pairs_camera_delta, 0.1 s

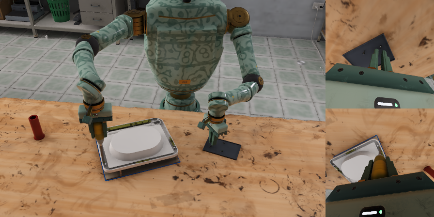R -231 92 1107, -1 80 60, -99 8 -11, 33. L 216 141 1314, 0 80 60, -45 -54 71, 10. Base. Camera 937, 0 -80 -60

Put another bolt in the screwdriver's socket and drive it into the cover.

R: position x=+0 y=-1 z=+0 rotation rx=+0.2 ry=+0.0 rz=-0.1 grip=-33 | L: position x=+0 y=+0 z=+0 grip=+1 | base forward=+0 left=+0 turn_left=+0.0
